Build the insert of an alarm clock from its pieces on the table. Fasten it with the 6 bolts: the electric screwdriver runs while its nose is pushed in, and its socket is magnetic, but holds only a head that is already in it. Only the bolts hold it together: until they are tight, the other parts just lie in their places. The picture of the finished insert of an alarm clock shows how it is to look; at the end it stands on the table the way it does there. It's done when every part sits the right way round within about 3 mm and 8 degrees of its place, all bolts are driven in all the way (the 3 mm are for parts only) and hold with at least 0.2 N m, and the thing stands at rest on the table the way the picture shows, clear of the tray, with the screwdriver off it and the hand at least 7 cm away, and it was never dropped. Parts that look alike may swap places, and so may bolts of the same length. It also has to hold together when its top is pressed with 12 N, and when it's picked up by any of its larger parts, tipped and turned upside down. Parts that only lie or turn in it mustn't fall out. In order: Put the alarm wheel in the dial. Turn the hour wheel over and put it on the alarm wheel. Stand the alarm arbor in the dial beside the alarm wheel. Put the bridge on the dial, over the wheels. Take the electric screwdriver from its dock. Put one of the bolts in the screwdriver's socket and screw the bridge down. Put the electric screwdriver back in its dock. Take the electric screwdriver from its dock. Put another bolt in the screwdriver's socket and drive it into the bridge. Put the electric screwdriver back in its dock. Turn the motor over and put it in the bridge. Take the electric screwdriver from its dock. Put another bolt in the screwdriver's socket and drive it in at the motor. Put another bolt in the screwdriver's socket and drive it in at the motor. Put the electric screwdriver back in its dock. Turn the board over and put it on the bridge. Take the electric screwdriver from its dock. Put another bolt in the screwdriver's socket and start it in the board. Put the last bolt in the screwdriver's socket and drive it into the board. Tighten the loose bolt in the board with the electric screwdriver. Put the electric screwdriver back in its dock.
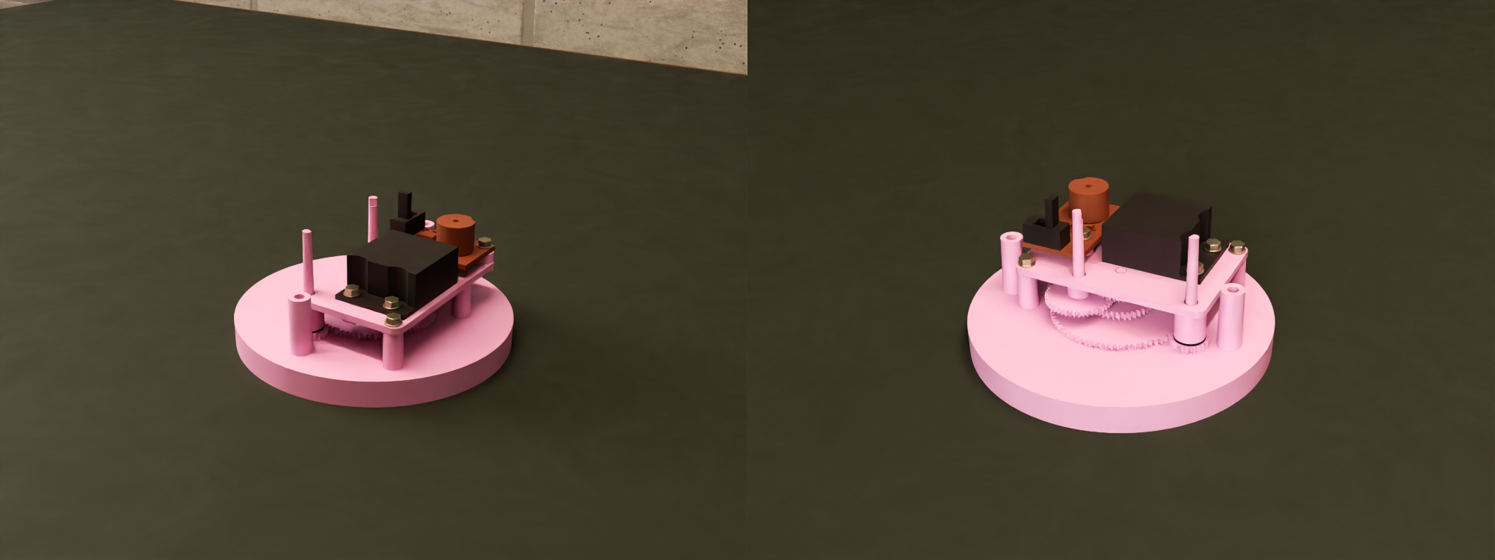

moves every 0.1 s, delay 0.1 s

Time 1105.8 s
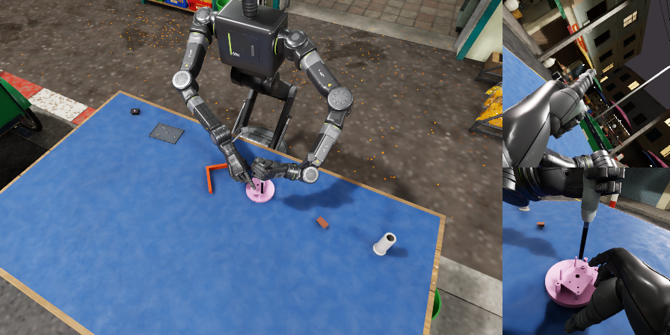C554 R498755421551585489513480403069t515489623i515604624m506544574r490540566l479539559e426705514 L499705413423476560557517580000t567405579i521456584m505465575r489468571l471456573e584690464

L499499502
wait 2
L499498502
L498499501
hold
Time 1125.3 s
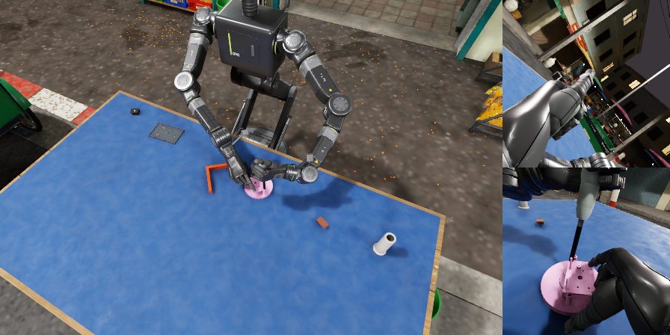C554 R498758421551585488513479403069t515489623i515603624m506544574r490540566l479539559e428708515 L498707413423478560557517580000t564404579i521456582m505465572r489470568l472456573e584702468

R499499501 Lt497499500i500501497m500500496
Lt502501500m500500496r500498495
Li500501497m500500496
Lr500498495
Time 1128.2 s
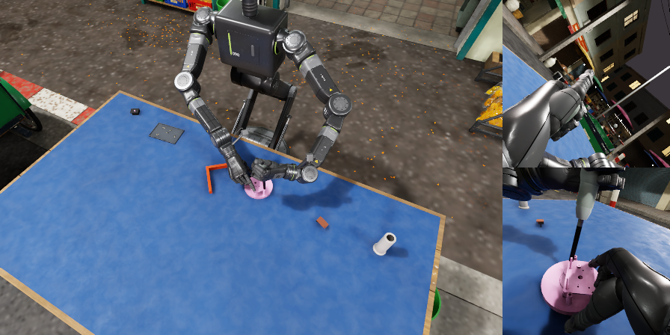C554 R498758421551585488513479403069t515489623i515603625m506544574r490540566l479539559e428708515 L498707413423477560557517580000t564404579i521457580m505467570r489471566l472457573e584702468

hold
Ri500506498
hold
hold
hold
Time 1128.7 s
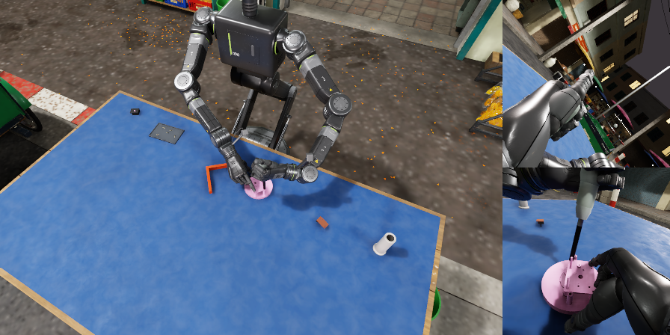C554 R498759421551585488513479403070t515489623i515605624m506544574r490540566l479539559e427708515 L498707413423477560557517580000t564404579i521457580m505467570r489471566l472457573e584702468

hold
hold
R500498501i500503499
hold
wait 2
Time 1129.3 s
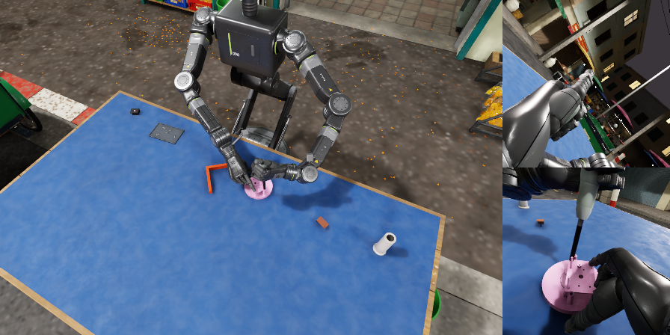C554 R498758421551585488513479403070t515489623i515605624m506544574r490540566l479539559e427708515 L498707413423477560557517580000t564404579i521457580m505467570r489471566l472457573e584702468

Ri501502499
hold
hold
Ri500501500
hold
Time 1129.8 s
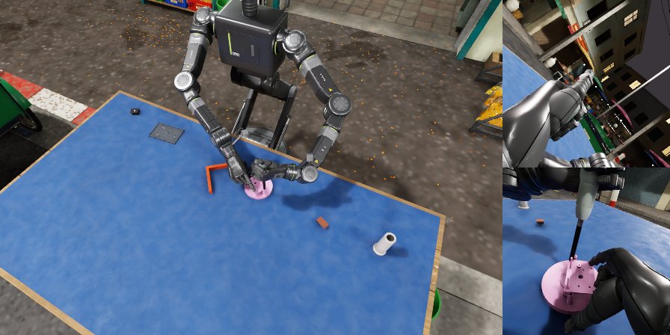C554 R498758421551585488513479403070t515489623i515605624m506544574r490540566l479539559e427708515 L498707413423478560557517580000t564404579i521457580m505467570r489471566l472457573e584702468

hold
Ri500501500
hold
hold
Ri499500500
Ri500499500
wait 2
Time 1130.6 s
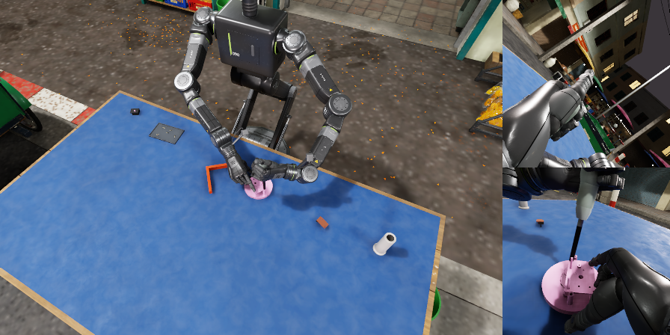C554 R498758421551585488513479403070t515489623i515605624m506544574r490540566l479539559e427708515 L498707413423477560557517580000t564404579i521457580m505467570r489471566l472457573e584702468

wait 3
Ri500498501 Li500501496
hold
hold
Ri501497500 Lr500498495
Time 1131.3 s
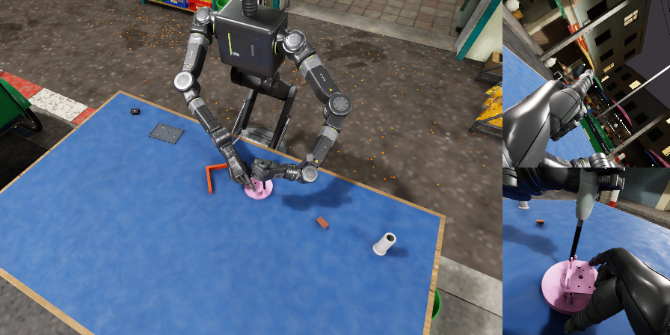C554 R498758421551585488513479403070t515489623i515605624m506544574r490540566l479539559e427708515 L498707413423478560557517580000t564404579i521458580m505467570r489471566l472457573e584702468

hold
Ri501496501
Ri500494502
Ri500492502
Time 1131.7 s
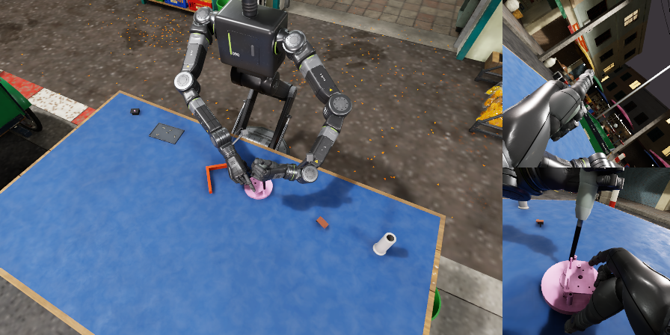C554 R498758421551585488513479403070t515489623i515604624m506544574r490540566l479539559e427708515 L498707413423478560557517580000t564404579i521458580m505467569r489472566l472457573e584702468

Ri500491503 Lr499498495
Ri500489503
Ri500488503
Ri500488502
Ri500495501
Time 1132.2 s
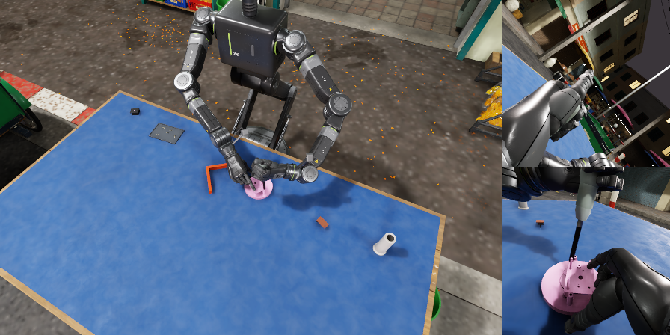C554 R498758421551585487513478403066t515489623i516597626m506544574r490540566l479539559e427708515 L498707413423478560557517580000t564404579i521458580m505467569r489472566l472457573e584702468

hold
Ri500496501
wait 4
Ri499496501
hold
hold
hold
Ri500497500
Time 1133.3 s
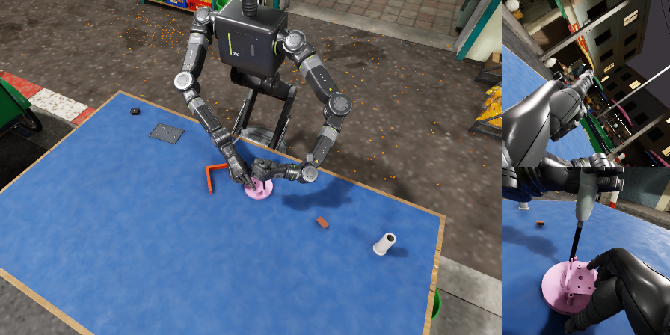C554 R498758421551585487513478403065t515489623i515595627m506544574r490540566l479539559e427707515 L499707413423478559557517580000t568406579i521457583m506468573r489473569l471455575e584702468

Ri500503499 Lt494497500
Ri500507498 Lt492496500
Ri500508498 Lt491496499i500503494
Ri500506498
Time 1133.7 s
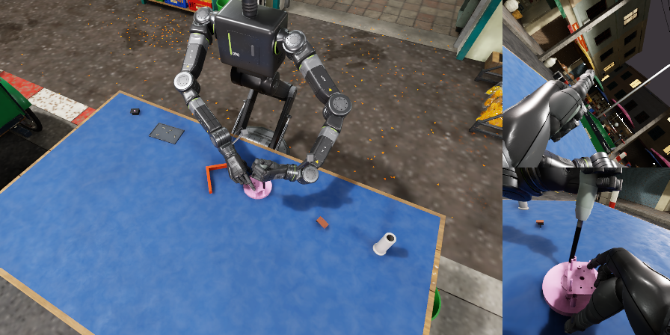C554 R498758421551585488513478403068t515489623i515600625m506544574r490540566l479539559e427708515 L498707413423478560558517580000t562404579i521458579m505468569r489473565l472457572e584702468

Ri500504499 Lt497498500m500499495r500497494
Ri500503499 Lt502500501i500501496
Ri500503499 Lt504502501
Ri500503499 Lr500498495
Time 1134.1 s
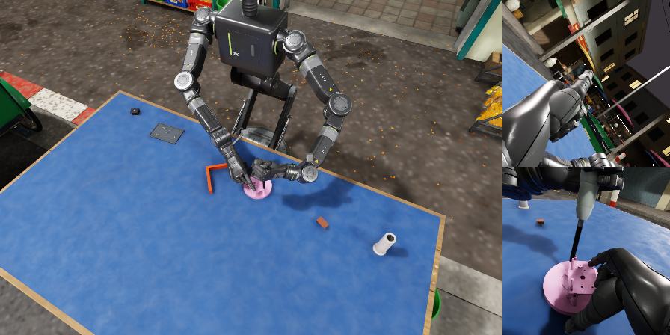C554 R498758421551585488513479403069t515489623i515603624m506544574r490540566l479539559e427708515 L498707413423478560557517580000t565405580i521458578m505468569r489473564l472457572e584702468

hold
Ri500501499 Lt499499500r499498495
Ri499500500 Lm500499495r499498494l500501499
Ri500498500
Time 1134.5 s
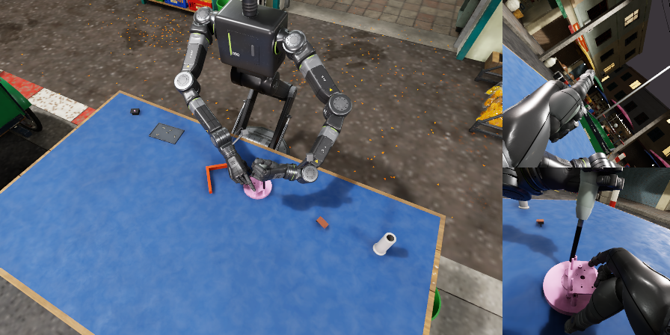C554 R498758421551585488513479403069t515490623i515603624m506544574r490540566l479539559e427708515 L498707413423478560557517580000t566405580i521458578m505468568r489473563l472457572e584702468

Ri500497501
Ri500497501 Ll500501498
Ri500500501
hold
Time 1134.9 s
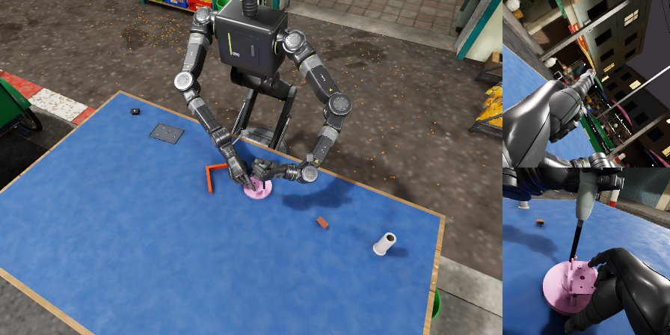C554 R498758421551585488513479403068t515490623i515602625m506544574r490540566l479539559e427708515 L498707413423477560557517580000t567406580i521458578m506468568r489474563l472458571e584702468

Ri500501499
Ri500500499
hold
hold
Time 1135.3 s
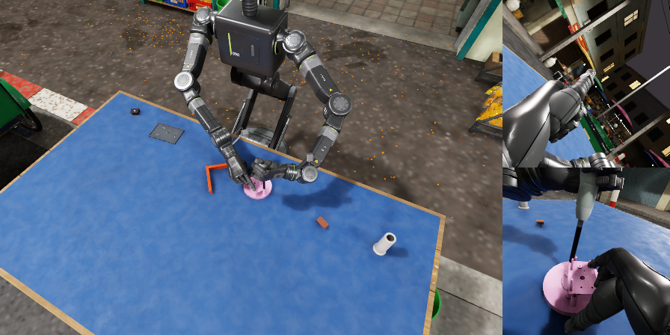C554 R498758421551585488513479403068t515490623i515602625m506544574r490540566l479539559e427708515 L498707413423477560557517580000t567406580i521459578m506468568r489474563l472458571e584702468

Ri500503498
Ri499504498
Ri499505498
Ri499505498
hold
Ri500505498
Ri500506498
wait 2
Ri499505498
hold
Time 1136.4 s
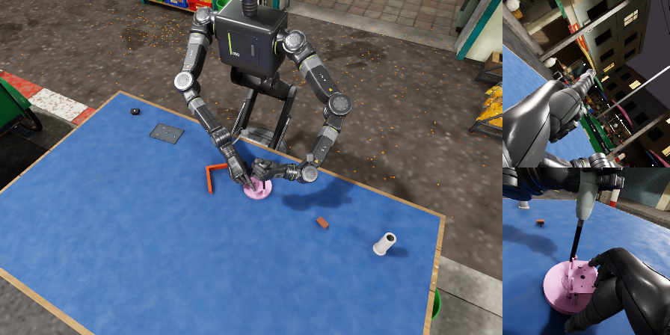C554 R498758421551585488513479403069t515490623i515604624m506544574r490540566l479539559e427708515 L498707413423477560557517580000t567406580i521459578m506468568r489474563l472458571e584702468

hold
hold
hold
hold
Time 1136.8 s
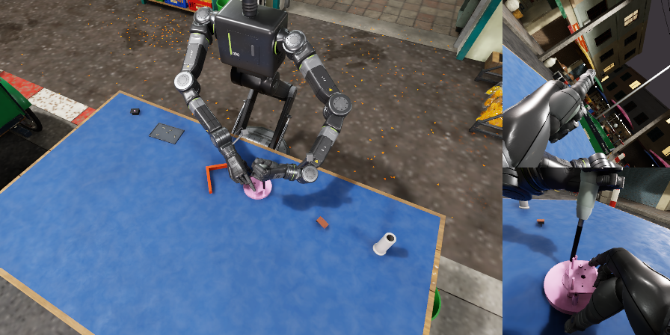C554 R498758421551585488513479403070t515490623i515605624m506544574r490540566l479539559e427708515 L498707413423477560557517580000t567406580i521459578m506468568r489474563l472458571e584702468

Ri500503499
hold
hold
Ri499503499
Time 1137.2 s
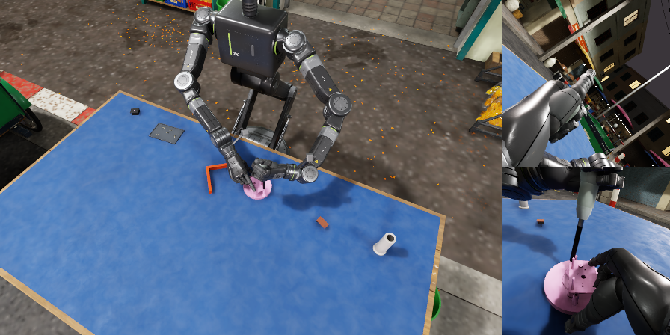C554 R498758421551585488513479403070t515490623i515605624m506544574r490540566l479539559e427708515 L499707413423478560557517580000t569407579i521457583m506470573r490476568l471455575e584702468

Ri500499500 L500499501500500500500t495497500m499499494
Ri500497501 Lt498499500m499499495r500496494
hold
hold
